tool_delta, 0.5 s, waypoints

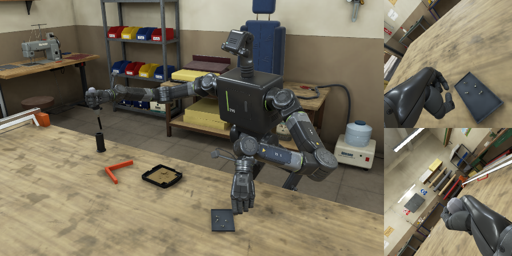R -472 437 1399, 10 -4 -99, -99 -9 -10, 0, tips 35 65 102, 20 38 70, 5 36 70, -9 31 68, -21 29 66. L 140 680 879, 0 100 0, 20 0 98, 1, tips 17 -33 104, 19 -54 105, 7 -44 71, -10 -40 63, -21 -39 57. Base. Camera 734, -1 39 92, 100 2 0

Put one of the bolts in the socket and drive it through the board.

R501500500500499500500t498510493i500507481m500505480r499510479l499512478 L500499500500500500502t500499502i499494503m499500503r500500503l500499502 B500500500
